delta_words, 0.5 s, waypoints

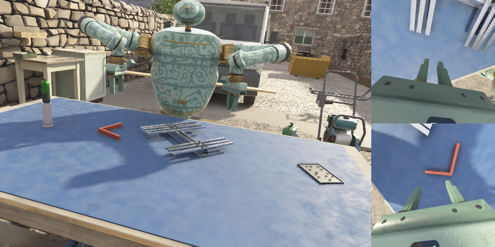R -293 270 1233, 0 100 0, -28 0 -96, 62. L 234 296 1192, 0 100 0, -55 0 84, 22. Base. Camera 457, 3 31 95, 100 -9 0

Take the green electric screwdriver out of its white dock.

R left 172 up 48 near 22 cw 33 L up 1 B500500500
